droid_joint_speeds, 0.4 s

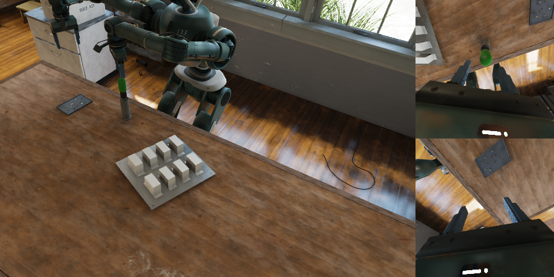R joints 126 73 -109 101 -77 103 -47, 409 -400 283, 0 0 -100, 96 -26 0, 82. L joints 112 4 -93 91 -68 88 62, 373 -70 265, 0 0 -100, -42 -91 0, 60. Torso joints 346. Base. Camera 1138 1023 1091, -58 -44 -68, -65 76 5

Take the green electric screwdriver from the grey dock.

[0.00, 0.00, 0.00, 0.00, 0.00, 0.00, 0.00, 0.26, -0.05, -0.01, -0.05, 0.03, -0.06, -0.06, 0.02, 0.45, 0.000, 0.000, 0.000, 0.000]
